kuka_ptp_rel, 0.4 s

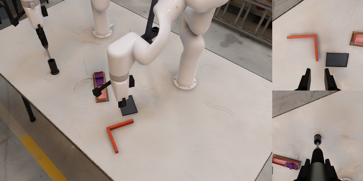R joints -30 -9 37 117 6 69 24, 498 -260 275, 2 0 -100, -34 -94 -1, 30. L joints 41 -5 -32 128 -3 56 -20, 490 271 189, 0 0 -100, -50 -87 0, 28. Camera 933 750 1001, -49 -43 -76, -67 74 1

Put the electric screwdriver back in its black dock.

R: PTP_REL {A1 0.50, A2 1.99, A3 0.41, A4 5.44, A5 -0.98, A6 -7.09, A7 0.85}
R: GRIP(0.0)
